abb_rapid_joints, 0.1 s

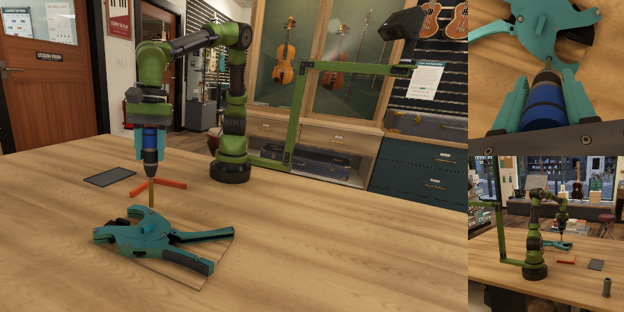R joints -19 17 -34 100 -2 73 108, 420 -49 194, 13 8 -99, 50 -86 -1, 37. Camera 854 318 388, -89 -32 -31, -37 93 9
MoveAbsJ [-19.0,16.7,-34.3,99.5,-2.4,72.6,108.4], vmax, fine, tool0;
g_MoveTo 37.2;

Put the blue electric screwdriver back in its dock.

MoveAbsJ [-19.6,14.4,-35.4,97.0,-6.7,78.2,109.8], vmax, fine, tool0;
g_MoveTo 1.0;
